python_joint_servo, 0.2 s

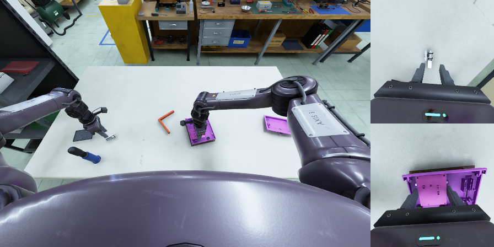R joints 78 17 -117 82 -58 -7 -128, 454 -71 52, 0 0 -100, 97 24 0, 70. L joints 74 61 -108 64 -64 13 -145, 440 483 75, -12 -10 -99, -85 -50 15, 37. Torso joints 814. Base. Head 0 60. Camera 123 3 748, 50 0 -87, 0 -100 0
right.servo_j([1.368, 0.304, -2.039, 1.433, -1.014, -0.126, -2.242])
right.gripper.move(0.070)
left.servo_j([1.297, 1.073, -1.883, 1.114, -1.122, 0.224, -2.530])
left.gripper.move(0.037)
torso.move(0.814)
base.move(0.000, 0.000, 0.000)
head.move(0.000, 1.048)

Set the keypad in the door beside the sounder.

right.servo_j([1.364, 0.303, -2.042, 1.428, -1.009, -0.127, -2.244])
right.gripper.move(0.062)
head.move(0.000, 1.049)
